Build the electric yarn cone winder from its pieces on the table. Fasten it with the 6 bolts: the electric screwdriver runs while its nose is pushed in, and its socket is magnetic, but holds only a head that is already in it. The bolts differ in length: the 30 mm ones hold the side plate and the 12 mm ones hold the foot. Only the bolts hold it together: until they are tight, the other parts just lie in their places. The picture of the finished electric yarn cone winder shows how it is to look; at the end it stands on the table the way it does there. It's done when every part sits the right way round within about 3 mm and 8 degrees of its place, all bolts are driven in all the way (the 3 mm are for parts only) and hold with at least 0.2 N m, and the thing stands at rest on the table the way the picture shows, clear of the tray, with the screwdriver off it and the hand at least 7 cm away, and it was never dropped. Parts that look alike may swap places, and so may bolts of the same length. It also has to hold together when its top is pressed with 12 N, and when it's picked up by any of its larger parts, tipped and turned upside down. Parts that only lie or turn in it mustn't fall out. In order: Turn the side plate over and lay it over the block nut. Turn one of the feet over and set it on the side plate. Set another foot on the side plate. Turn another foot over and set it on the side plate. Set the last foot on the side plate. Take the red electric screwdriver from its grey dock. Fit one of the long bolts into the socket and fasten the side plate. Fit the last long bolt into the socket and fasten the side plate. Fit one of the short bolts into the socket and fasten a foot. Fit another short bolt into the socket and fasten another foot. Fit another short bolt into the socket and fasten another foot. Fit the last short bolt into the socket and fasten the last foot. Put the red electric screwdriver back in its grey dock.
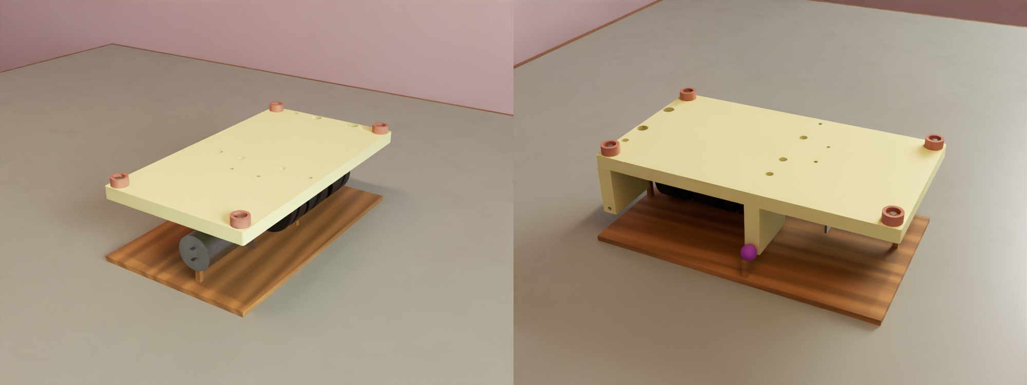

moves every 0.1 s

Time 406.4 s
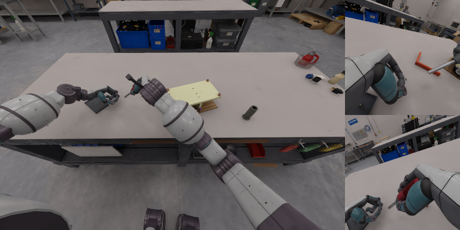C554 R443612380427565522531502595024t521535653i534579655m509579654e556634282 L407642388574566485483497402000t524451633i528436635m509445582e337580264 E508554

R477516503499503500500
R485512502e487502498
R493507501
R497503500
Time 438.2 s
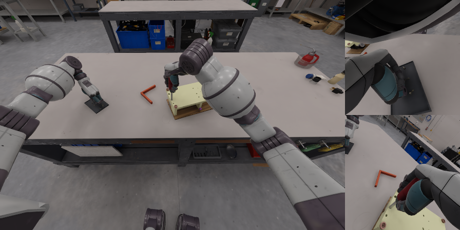C554 R498602375495600507459492591024t522535653i534578655m509579654e595608296 L370648388496599489412502548000t524451633i528436635m509445582e362583303 E508554

L508493506496481501500
L510496508495477501500
Rt503526492 L510497507495475501500t500497499
L509498507494475501500e494502492
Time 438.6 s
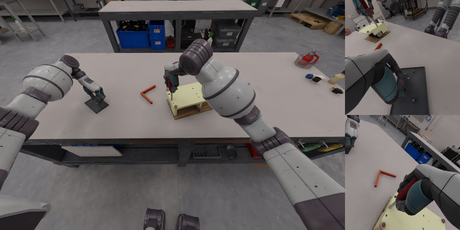C554 R498602375495600507459492591024t522535653i534578655m509579654e595608296 L374646390498598481402502518000t524451633i528436635m509445581e361584302 E508554

R500504500 L509498506494475500500m500500501
L509497506494475500500
L509497505494475499500
L509498505493475498500
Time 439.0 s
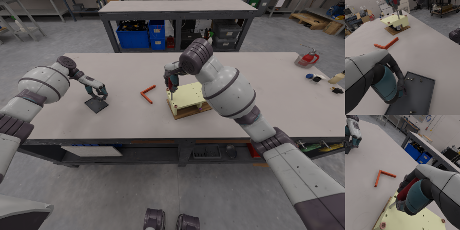C554 R498602375495600507459492591024t522535653i534578655m509579654e595608296 L379644392506596472401502484000t524451633i528436635m509445582e359584298 E508554

R500505500 L509498504493475498500
L510499503493475497500
L510499501493476496500
L509499500492476495500
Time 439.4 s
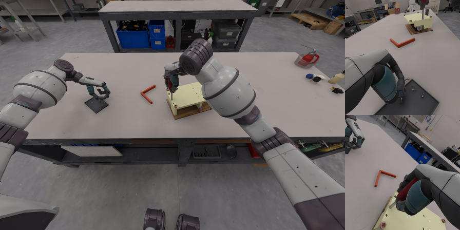C554 R498602375495600507459492591024t522535653i534578655m509579654e595608296 L383643392520592466412502452000t524451633i528436635m509445582e355587293 E508554

L509499501492476495500
L509501501493475494500
L510502500493476493500
L511502499494476492500
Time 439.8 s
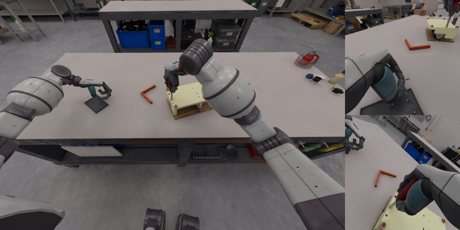C554 R498602375495600507459492591024t522535653i534578655m509579654e595608296 L388642393539586466433501425000t524451633i528436635m509445582e351589284 E508554

L512502499494476492500
R500505500 L511503499495476491500
L511503499495476490500
L512504498495476490500
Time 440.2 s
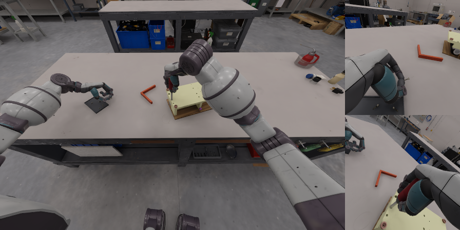C554 R497602375494600507458492591023t514535653i535576655m509581654e595609296 L394643393559577476461500408000t524451633i528436635m509445582e346591273 E508554

Rt510526492 L511503498496477491500
Rt515526493m499487496 L510503498496480492500
L508503498497485493500
Rt508527492m499490497 L505503498498490495500
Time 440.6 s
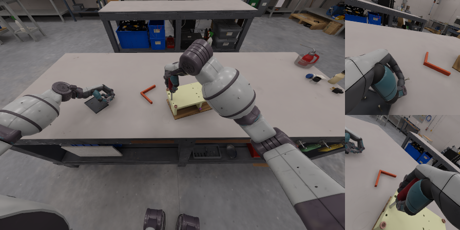C554 R498602375495600507459492591023t522535653i535578655m509579654e595608296 L398643392571569488485498401000t524451633i528436635m509445582e342590263 E508554

R499505500i497484494 L502502499500494497500
hold
hold
hold
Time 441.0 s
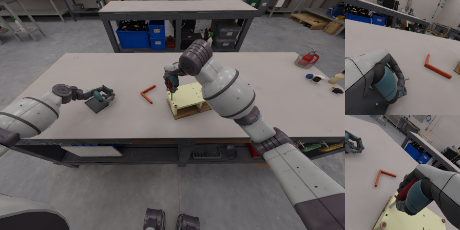C554 R497602375495600507459492591023t522535653i535578655m508578654e595609296 L398643392572568491489498401000t524451633i528436635m509445582e341590261 E508554

hold
hold
L500501500
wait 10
Li500501499
hold
hold
hold
hold
hold
hold
hold
Lt501497498
hold
Rt505527491
Li500502500
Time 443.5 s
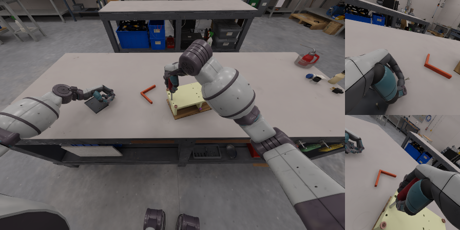C554 R497602375495600507459492591023t522535653i535578655m508578654e595608296 L398643392572568491489498401000t524450633i528435635m509445582e341590261 E508554

hold
hold
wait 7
Ri496483495
hold
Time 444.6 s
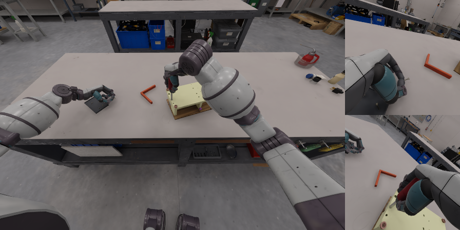C554 R497602375495600507459492591023t522535653i535578655m508578654e595608296 L398643392572568491489498401000t524451633i528436635m509445582e341590261 E508554

hold
Ri497483494m501491496
hold
hold
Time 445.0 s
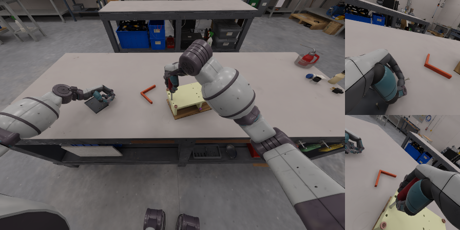C554 R497602375495600507459491591023t522535653i534578655m509579654e595609296 L398643392572568491489498401000t524451633i528436635m509445582e341590261 E508554

R500503500
R500500500
R499495500
R499485501
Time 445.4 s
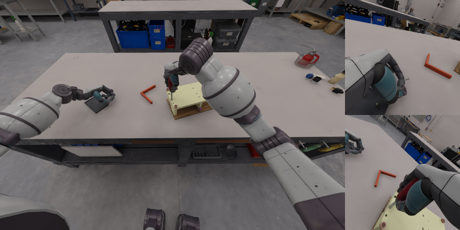C554 R497601375495600507459492591024t522535653i534579655m509579654e595608296 L398643392572568491489498401000t524451633i528436635m509445582e341590260 E508554

R498475501499500501500
R491466502499500505500
R480470503497501510500
R466480505495502517500t504527492
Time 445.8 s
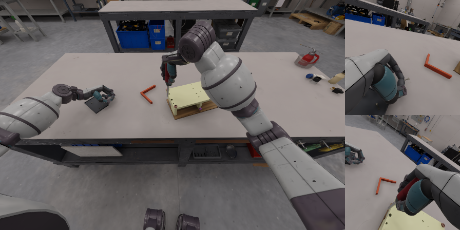C554 R492590376486599504461491591024t522535653i534579655m509579654e591605301 L398643392572568491489498401000t524451633i528436635m509445582e341590261 E508554

R456490507493503521500e466516500
R451500509492505523500e474514498
R451505510493507524500e489505499 L500500500
R452514509494510523500e495508496
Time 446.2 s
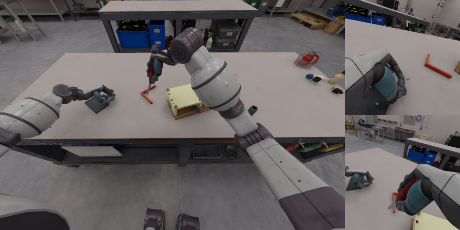C554 R471590379456590496471490595024t522535653i534579655m509579654e581609302 L399644392572568491489498401000t524451633i528436635m509445582e341590260 E508554

R455519509495514522500e492513492
R456525508495517520500e478525485
R457530507495519518500
R458534506496520517500
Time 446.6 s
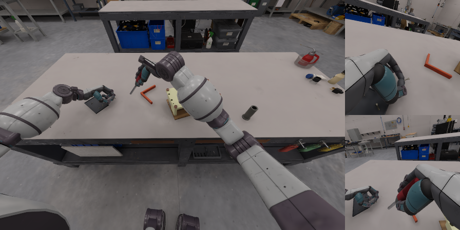C554 R452600383433575502496493600024t522535653i534579655m509579654e572618297 L399644392572568491489498401000t524451633i528436635m509445582e341590260 E508554

R460535505496521515500
R463535504496520514500
R465533502497518512500e452530467
R469529502498513508500e468517479
